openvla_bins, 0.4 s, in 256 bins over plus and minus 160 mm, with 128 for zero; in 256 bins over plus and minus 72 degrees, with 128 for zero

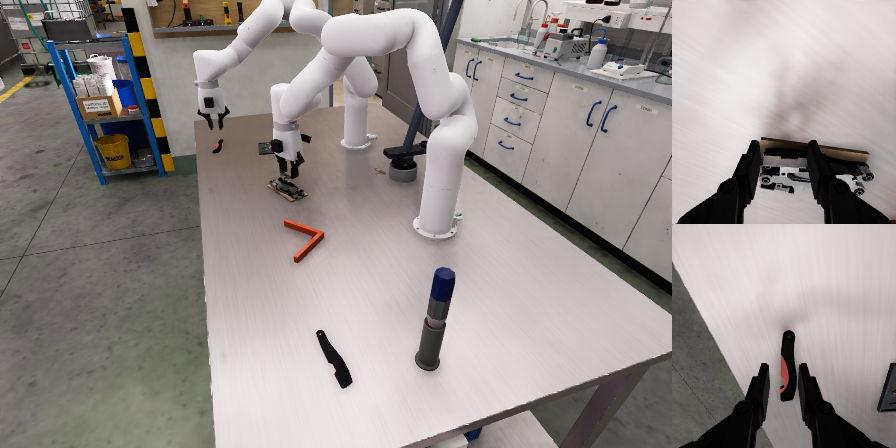R -505 -422 1621, 0 83 56, 100 -4 5, 30. L -163 -189 1333, 0 82 57, 77 37 -52, 47. Camera 645, 0 -83 -56

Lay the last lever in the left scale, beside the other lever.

128 128 128 128 128 128 85 128 130 129 128 128 128 102
